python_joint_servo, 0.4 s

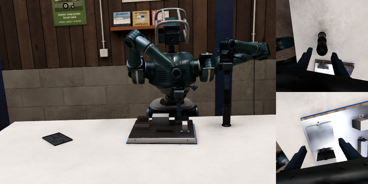R joints 133 -1 -131 102 -44 52 -16, 382 19 848, 0 1 -100, 100 -6 0, 86. L joints 128 62 -104 117 -65 100 -45, 366 265 978, 0 0 -100, 99 -17 0, 51. Torso joints 255. Base. Camera 1829 -71 1279, -97 -8 -21, -7 100 -5
right.servo_j([2.317, -0.019, -2.278, 1.782, -0.771, 0.900, -0.284])
right.gripper.move(0.086)
left.servo_j([2.234, 1.084, -1.814, 2.035, -1.143, 1.749, -0.788])
left.gripper.move(0.051)
torso.move(0.255)
base.move(0.000, 0.000, 0.000)

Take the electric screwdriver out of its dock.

right.servo_j([2.320, -0.017, -2.276, 1.782, -0.769, 0.903, -0.285])
left.servo_j([2.174, 1.120, -1.898, 2.110, -1.240, 1.637, -0.782])
left.gripper.move(0.043)
torso.move(0.253)
